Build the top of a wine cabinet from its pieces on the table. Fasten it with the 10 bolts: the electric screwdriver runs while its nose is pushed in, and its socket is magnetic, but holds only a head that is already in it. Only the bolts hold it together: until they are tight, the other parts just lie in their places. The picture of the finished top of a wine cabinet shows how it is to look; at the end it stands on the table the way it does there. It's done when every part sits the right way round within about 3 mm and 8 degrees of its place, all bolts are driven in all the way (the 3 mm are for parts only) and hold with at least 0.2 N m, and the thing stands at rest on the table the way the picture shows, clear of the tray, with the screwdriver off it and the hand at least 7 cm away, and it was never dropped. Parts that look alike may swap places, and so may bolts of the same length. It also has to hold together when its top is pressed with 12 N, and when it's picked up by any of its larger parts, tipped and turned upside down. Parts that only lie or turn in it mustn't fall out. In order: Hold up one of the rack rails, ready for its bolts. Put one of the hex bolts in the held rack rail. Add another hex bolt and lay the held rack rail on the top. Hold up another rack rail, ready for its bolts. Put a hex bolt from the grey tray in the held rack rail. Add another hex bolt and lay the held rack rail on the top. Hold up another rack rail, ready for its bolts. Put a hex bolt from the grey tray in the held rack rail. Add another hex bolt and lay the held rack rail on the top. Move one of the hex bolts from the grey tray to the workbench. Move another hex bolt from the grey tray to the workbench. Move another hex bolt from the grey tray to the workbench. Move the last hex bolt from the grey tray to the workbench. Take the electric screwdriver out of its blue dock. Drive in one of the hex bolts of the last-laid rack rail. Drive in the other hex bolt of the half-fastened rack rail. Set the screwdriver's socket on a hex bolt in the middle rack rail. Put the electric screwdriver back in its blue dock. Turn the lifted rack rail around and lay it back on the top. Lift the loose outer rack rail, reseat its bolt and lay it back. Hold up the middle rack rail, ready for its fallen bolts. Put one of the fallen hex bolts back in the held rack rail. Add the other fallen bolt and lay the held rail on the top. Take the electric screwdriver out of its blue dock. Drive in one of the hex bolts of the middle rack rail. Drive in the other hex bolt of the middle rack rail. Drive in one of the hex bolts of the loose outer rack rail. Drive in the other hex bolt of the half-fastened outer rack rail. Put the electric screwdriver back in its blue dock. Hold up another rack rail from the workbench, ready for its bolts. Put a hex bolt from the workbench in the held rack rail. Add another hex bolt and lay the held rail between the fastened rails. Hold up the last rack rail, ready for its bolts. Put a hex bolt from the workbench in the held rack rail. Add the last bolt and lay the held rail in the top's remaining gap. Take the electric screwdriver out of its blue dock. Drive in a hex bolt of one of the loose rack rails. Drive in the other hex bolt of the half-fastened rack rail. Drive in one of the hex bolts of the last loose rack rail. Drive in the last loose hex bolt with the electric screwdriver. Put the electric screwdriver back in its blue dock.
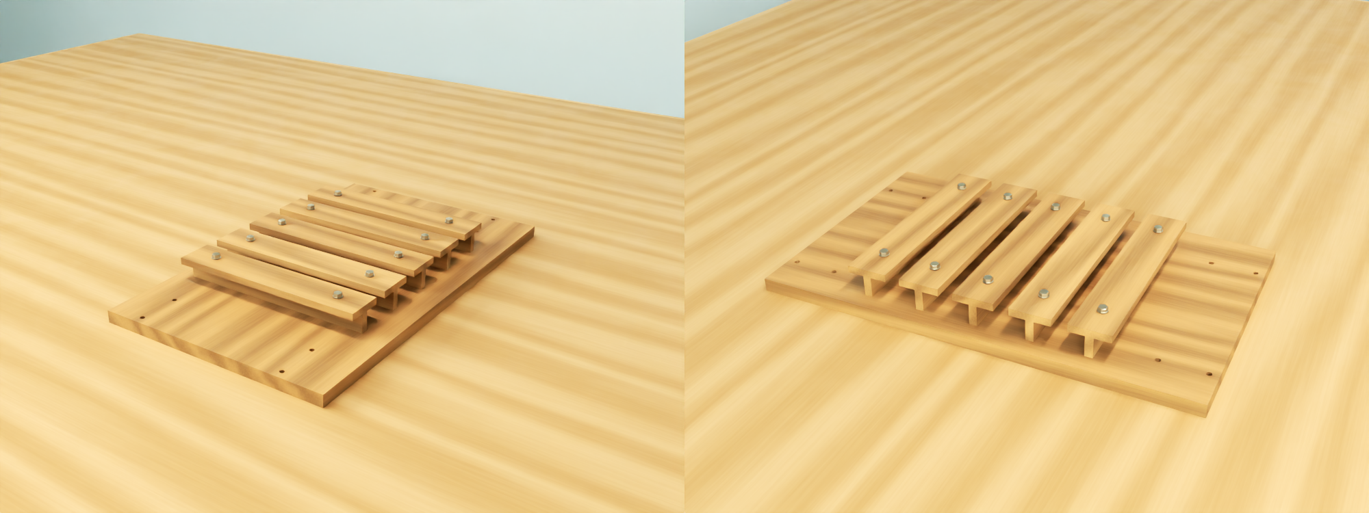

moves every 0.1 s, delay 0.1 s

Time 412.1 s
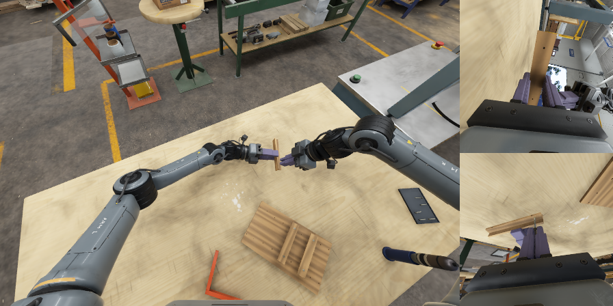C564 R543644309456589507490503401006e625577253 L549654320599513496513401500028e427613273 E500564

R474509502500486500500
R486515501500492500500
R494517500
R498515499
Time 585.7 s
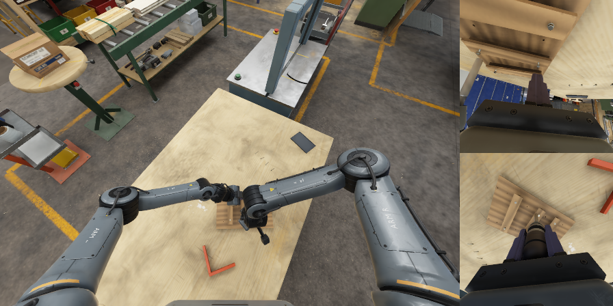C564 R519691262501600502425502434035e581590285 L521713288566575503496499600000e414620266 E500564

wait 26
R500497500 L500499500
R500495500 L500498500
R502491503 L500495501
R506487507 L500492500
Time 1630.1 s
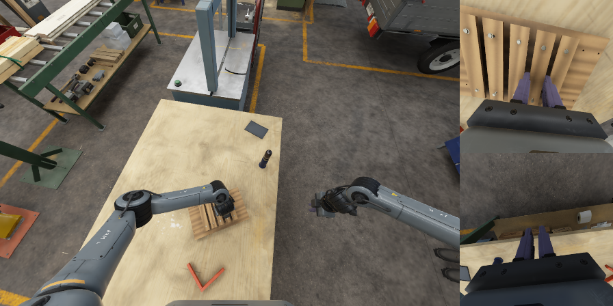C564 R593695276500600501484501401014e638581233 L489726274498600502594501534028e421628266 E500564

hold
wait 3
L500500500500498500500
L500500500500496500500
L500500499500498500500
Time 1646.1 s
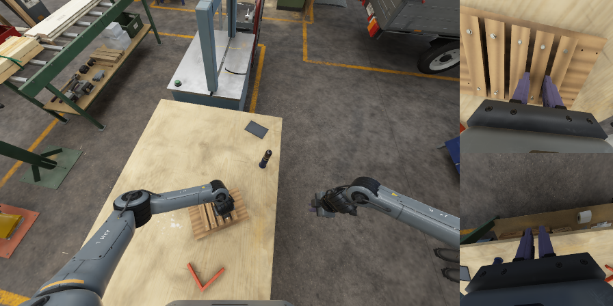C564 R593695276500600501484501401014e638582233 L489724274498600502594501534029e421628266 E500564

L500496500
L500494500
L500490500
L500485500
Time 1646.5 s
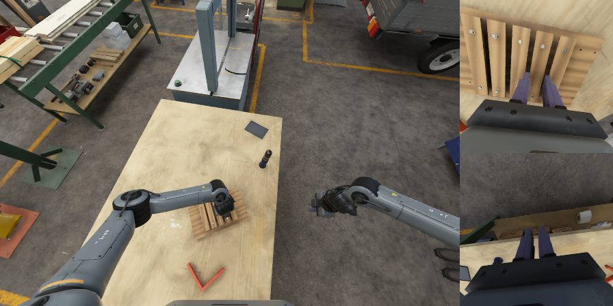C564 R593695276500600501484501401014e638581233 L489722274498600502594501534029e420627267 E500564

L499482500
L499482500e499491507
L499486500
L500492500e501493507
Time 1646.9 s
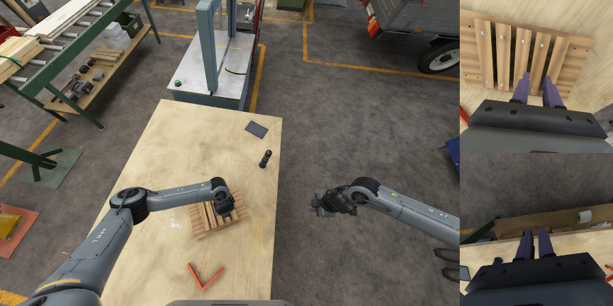C564 R593695276500600501484501401014e638581233 L489714274499600502594501534029e419624269 E500564

L500497499
hold
hold
hold
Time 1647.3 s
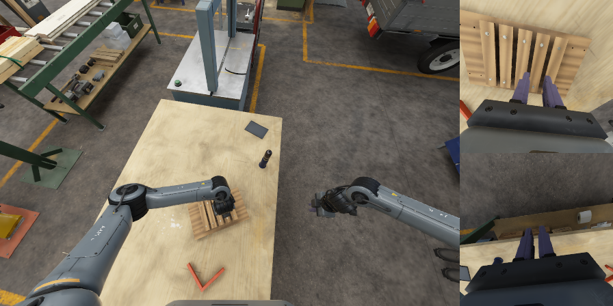C564 R593695276500600501484501401014e638582233 L489713274498600502594501534029e419623271 E500564

B500502502
B497511512
B493526528
B489540543
B487547551
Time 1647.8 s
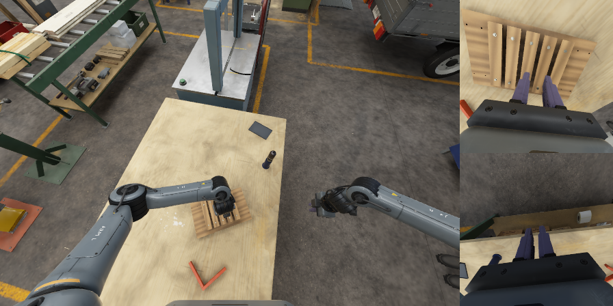C564 R594693272500600501487501401014e636580232 L490712267498600502593501537029e415622259 E500564

B486547550
B488540543
B492528530
B497512514
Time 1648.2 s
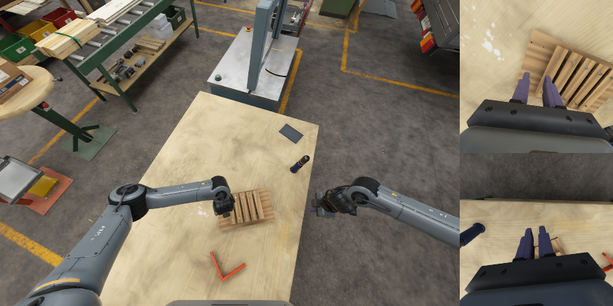C563 R591694275500600501487501401014e636581235 L486713271498600502593501536029e416623265 E500564

hold
hold
hold
hold
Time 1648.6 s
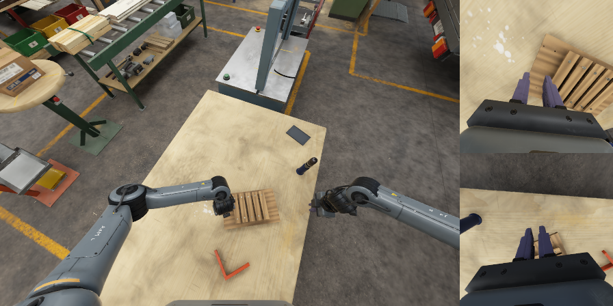C564 R598694272501600501485501401014e642581229 L493712270499600502594500534029e423622266 E500564

hold
hold
hold
hold
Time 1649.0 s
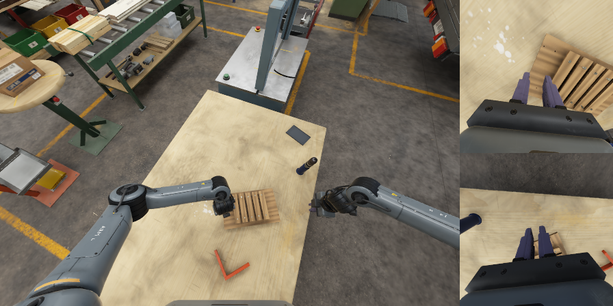C564 R597694272500600501485501401014e642581229 L493712270498600502594501535029e423622266 E500564

hold
hold
R500498502500498500540 L501500499500498499471
R501495505500495500540 L503500498499496498500
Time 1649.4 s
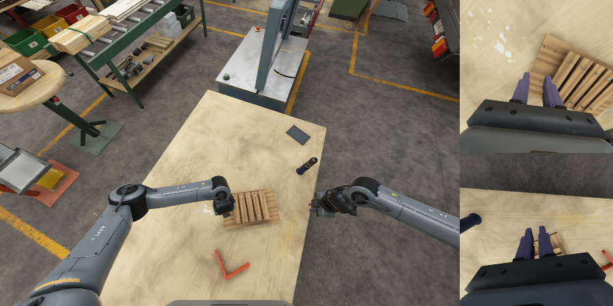C564 R597694272500600501486501401014e642581229 L493712270499600502593500536029e423622266 E500564

R503489511500489500540 L506500497497491495500
R505482519500482500540 L510499495495485492500
R506477526500476500540 L514499493493479489500
R507473531500472500531 L516499491492475487500
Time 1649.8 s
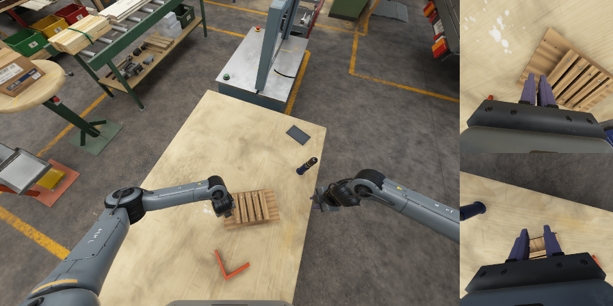C564 R599686280500600502512502401045e642579231 L497712268510599496583494555000e418625262 E500564

R508474535500469500500 L517498491492474486500
R509478538500469500500 L518498491492473486500
R510483542500469500500 L518498491492473486500
R511488546500468500500 L517498492492473486500
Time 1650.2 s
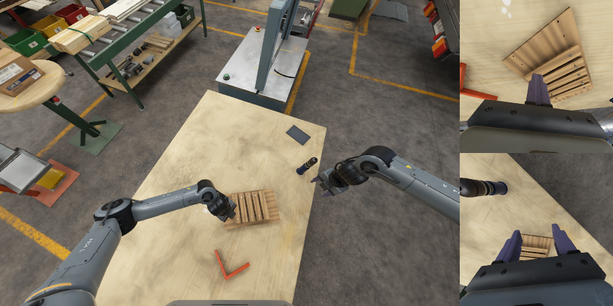C564 R602676297499600501556502417062e639577239 L506711264533594493552488585000e410630252 E500564

R511492548500468500500e483496534 L517498493492473485500
R512494550500469499500 L518497493492473485500
R512494548500470499500 L517497493492474486500
R510495544500471500500 L515497494493476487500
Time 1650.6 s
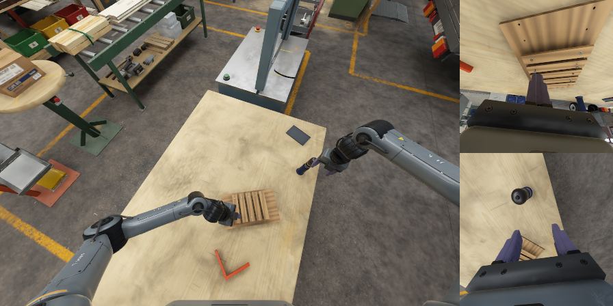C564 R607674318499600500588501452062e630576254 L513710261554584500511493599000e404636239 E500564

R508495537501476500500 L512498496494480489500
R506496526501483499500 L508499497496486492500
R505498515501490499500 L505499498498492495500
R502499507 L503500499499496498500
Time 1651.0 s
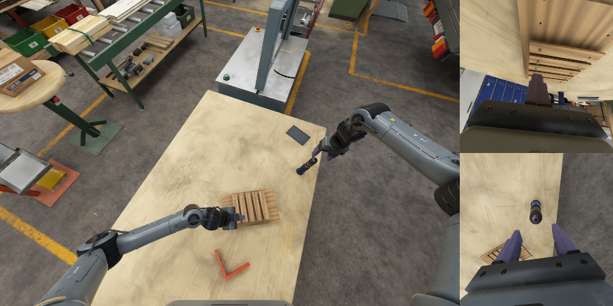C564 R610672330499600500598501478062e622576263 L517709260563577508488500599000e402639230 E500564

L501500500
hold
hold
hold
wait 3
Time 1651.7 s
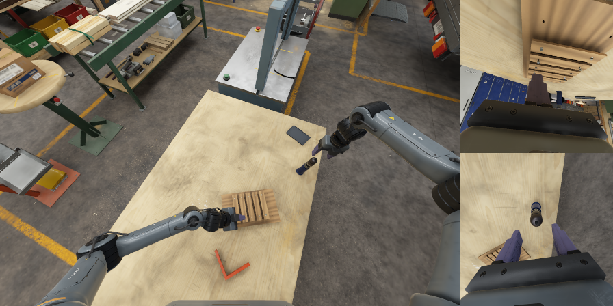C564 R610672330499600500598501478062e622576263 L517709260564577509486500599000e402639229 E500564

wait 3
R500503500
R500508500
R499517500
R499526500
R499533500
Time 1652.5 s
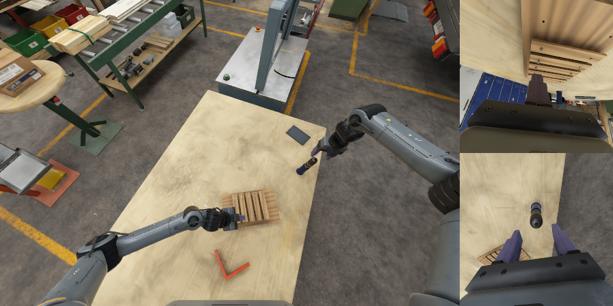C564 R610677330499600500598501478062e621579265 L518709260564577509486500599000e402639229 E500564

R500536500
R500536500
R500533500500500500500
R500528500
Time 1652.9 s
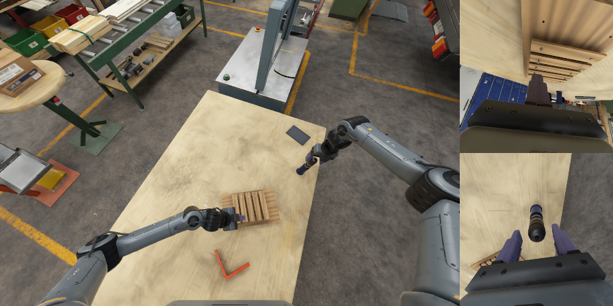C564 R610693330499600500598501478062e615587267 L517709260564577509486500599000e402639229 E500564

R500523500
R500517500
R500510500
R500505500
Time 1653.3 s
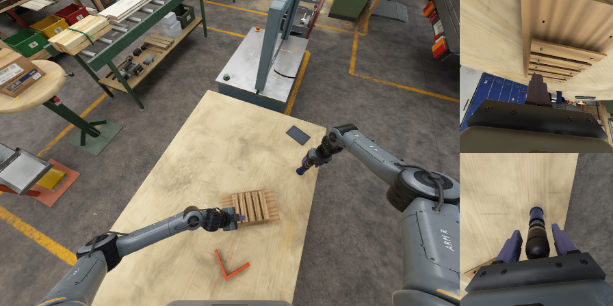C564 R610702330499600500598501478062e612592269 L517709260564577509486500599000e402639229 E500564

hold
hold
hold
hold
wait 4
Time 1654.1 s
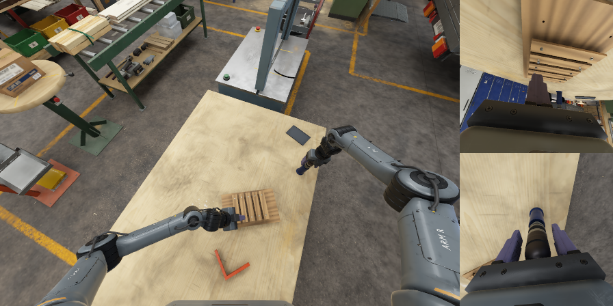C564 R610703330499600500598501478062e611592269 L517709260564577509486500599000e402639229 E500564

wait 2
R500500500500500500460
R500500500500500500460
R500500500500500500460
hold
R500500500500500500460
R500500500500500500463
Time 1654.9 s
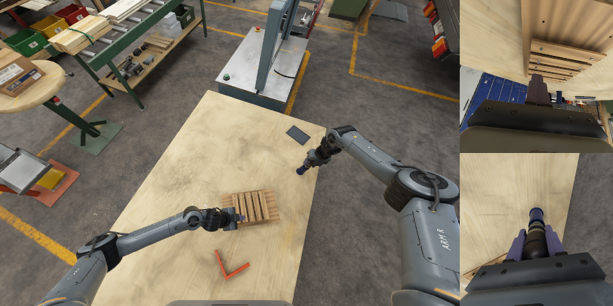C564 R610703330499600500598501478035e611592268 L518709260564577509486500599000e402639229 E500564

hold
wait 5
R499499500 L500500500
R499494500 L502502500
R499485500 L504505501
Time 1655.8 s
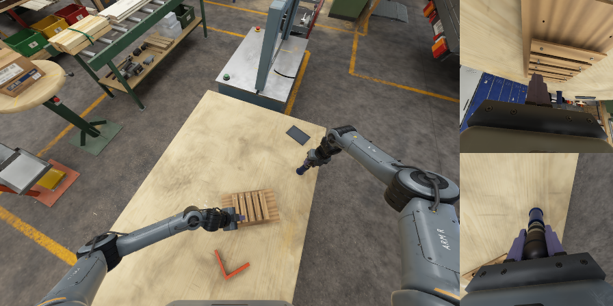C564 R610702330499600500598501478035e612592268 L518710260564577509486500599000e402639230 E500564

R500472500 L508507502
R502462501 L510508502
R502455501e516474494 L509509502
R499454499 L506507501
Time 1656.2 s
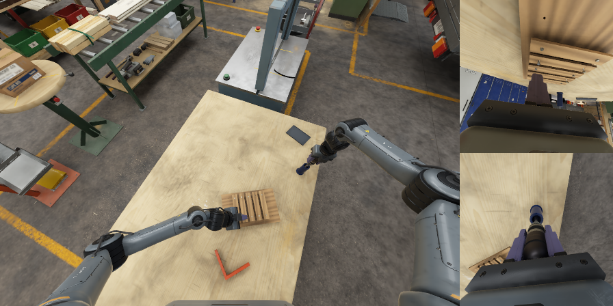C564 R610687330499600500598501478035e619583266 L521713261564577509487500599000e406641230 E500564

R495456497 L503504501
R489462495 L502501500
R480472492e507483495
R470483487
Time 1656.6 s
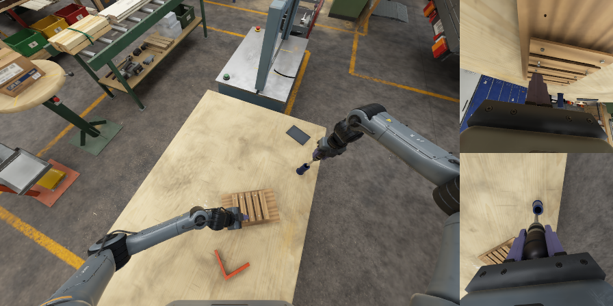C564 R605670327499600500598501478035e624574262 L523714261564577509486500599000e407641230 E500564

R461492482e503492498
R457498480
R456499480
R456500481 L500500501
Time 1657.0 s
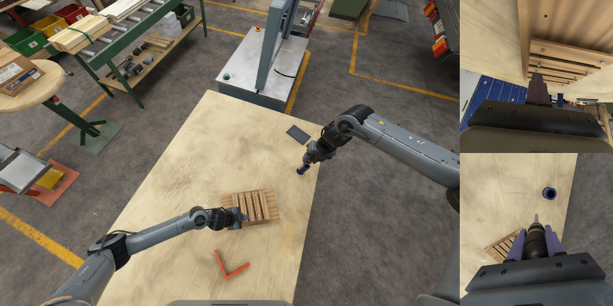C564 R587668319499600500598501478035e624572262 L522713261564577509486500599000e407641230 E500564

R456502481500498500500
R456505480500496500500e488497512
R457507480499494500500 Le500497503
R458509481499493500500e483502515
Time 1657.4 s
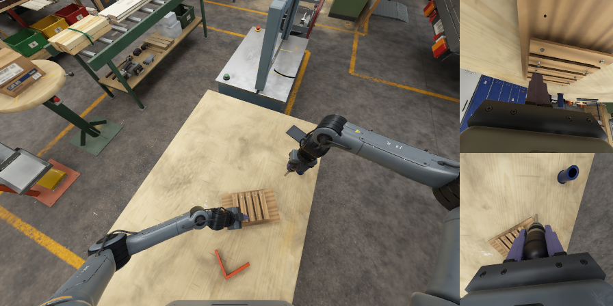C564 R567671310500600500599500484035e619573267 L523714261564577509486500599000e407641231 E500564

R458511480499493500500 Le499502502
R457510481500492501500e479506516
R458512480500492500500
R458510481500492500500
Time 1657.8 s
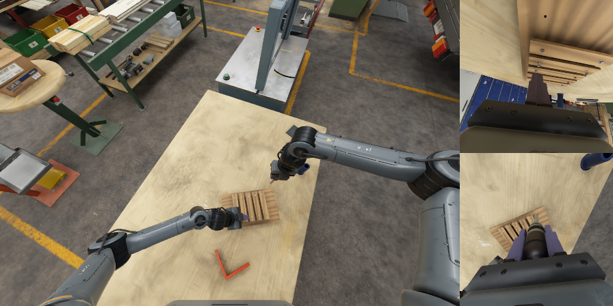C564 R549676301500600500600500495035e609576274 L522714261564577509486500599000e407640231 E500564

R457511480499492500500
R457511480499492500500
R458512482500492500500
R461514483500493500500
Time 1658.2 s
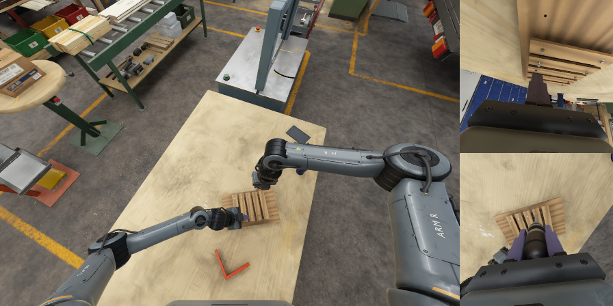C564 R530682292500600499600500508035e595583281 L522715261564577509486500599000e407641231 E500564

R467515487500495500500e470511510
R475514491
R484511496500499501500
R492508498
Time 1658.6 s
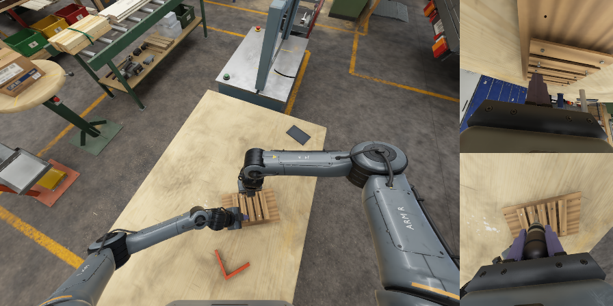C564 R518688288500600499599500513035e584587284 L522714261564577509486500599000e407641231 E500564

R498504499
hold
R500499501
hold
hold
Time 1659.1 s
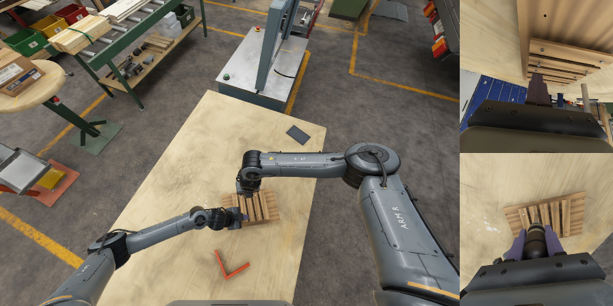C564 R518689287499600499599501513035e584588284 L522714261564577509486500599000e407641231 E500564

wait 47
R498501500 L501502500
R496504501501500500500 L502504500
R495507500 L502506500
R495508499501500500500 L502507500
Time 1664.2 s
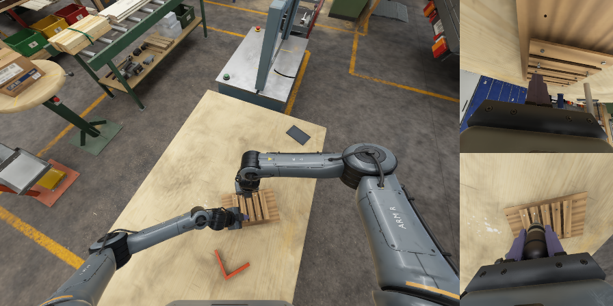C564 R516691288499600500599501513035e582589284 L523716261564577509486500599000e408641231 E500564

R497506500 L501506500
R499503500501500500500 L500505500
L500504501
L500503500
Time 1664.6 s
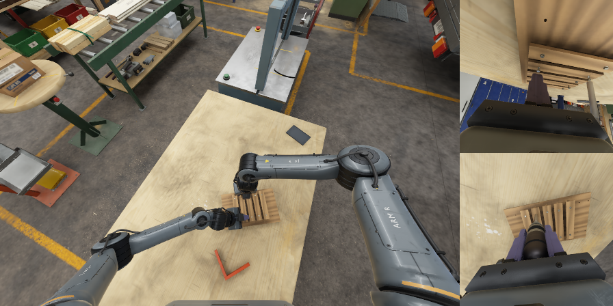C564 R515693287499600501599500513035e581591284 L523718261564577509486500599000e409642231 E500564

L500502500
R500499501
hold
hold
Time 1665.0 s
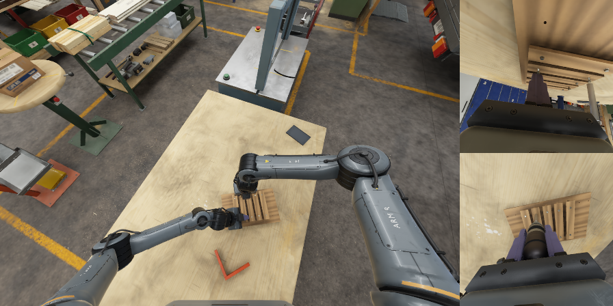C564 R515693287499600501599500513035e581591284 L523718261564577509486500599000e409642231 E500564

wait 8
L500501500
hold
L500502500
L500502500
L500502499
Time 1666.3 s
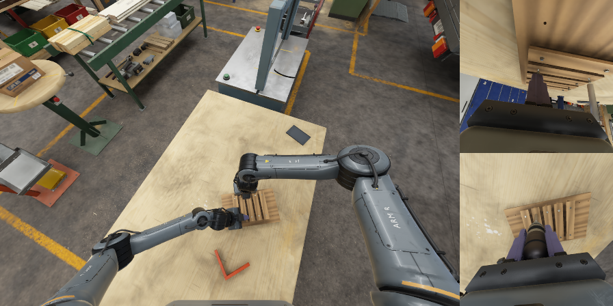C564 R515693287499600501599500513035e581591284 L523719261564577509486500599000e409642231 E500564

hold
hold
hold
hold
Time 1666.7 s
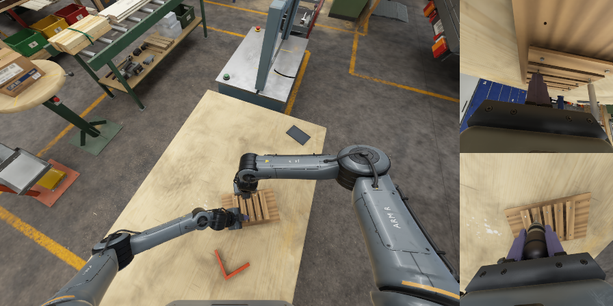C564 R515693288499600501599500513035e581591284 L523719261564576509486500599000e409642231 E500564

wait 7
L499503499
L499504499
L499505499
L499506499
hold
hold
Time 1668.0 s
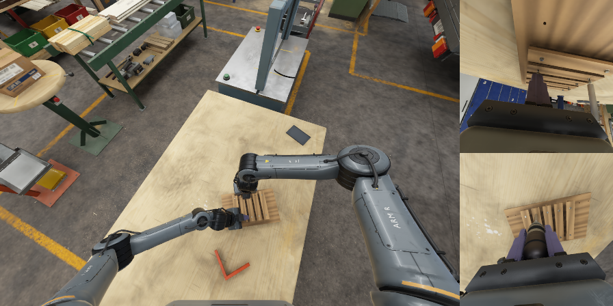C564 R515693288499600501599500513035e581591284 L523719261564576509486500599000e409642230 E500564

hold
hold
hold
hold
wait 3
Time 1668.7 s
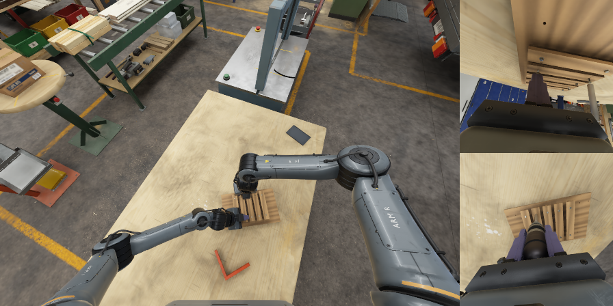C564 R515693288499600501599500513035e581591284 L523719261564576509486500599000e409642230 E500564

hold
hold
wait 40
R499500499
R499501498
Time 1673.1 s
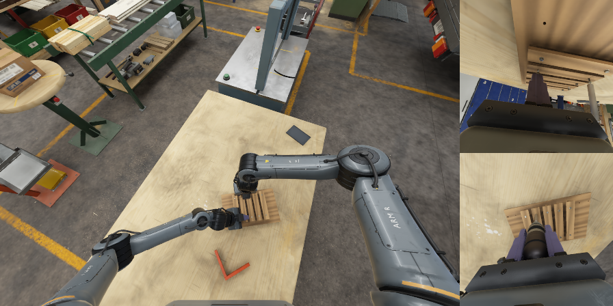C564 R515693288499600501599500513035e581591284 L523719261564576509486500599000e409642230 E500564

hold
hold
hold
hold
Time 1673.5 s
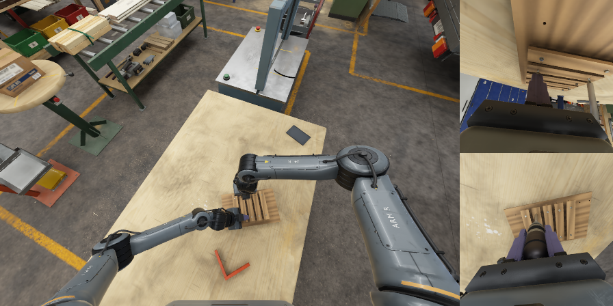C564 R515694287499600501599500513035e581591283 L523719261564576509486500599000e409642230 E500564

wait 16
R501499500
hold
R500499500
hold
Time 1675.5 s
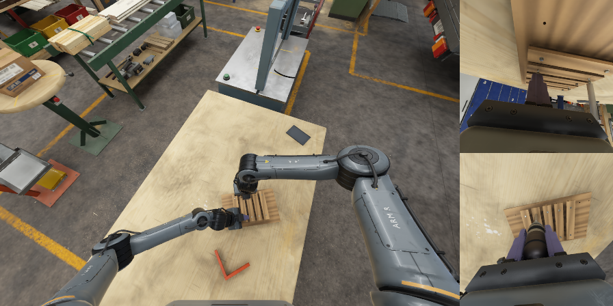C564 R515694287499600501599500513035e581591283 L523719261564576509486500599000e409642230 E500564

hold
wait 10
R500500500
R500502500
R500502499
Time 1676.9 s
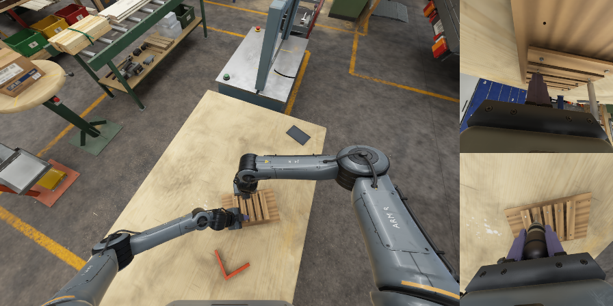C564 R515694287499600501599500513035e581591283 L523719261564576509486500599000e409642230 E500564

R500501499
R500502500
hold
R501503499
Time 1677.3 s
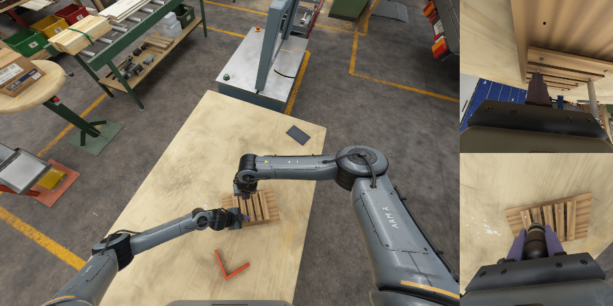C564 R515695287499600501599500513035e581591283 L523719261564576509486500599000e409642230 E500564

hold
hold
R500503499
hold
R501503499
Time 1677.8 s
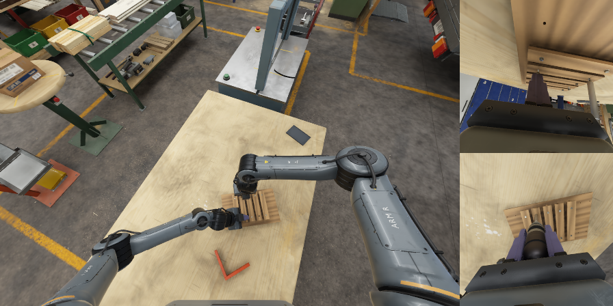C564 R515695287499600501599500513035e581592283 L523719261564576509486500599000e409642230 E500564

R501503499
hold
hold
hold
hold
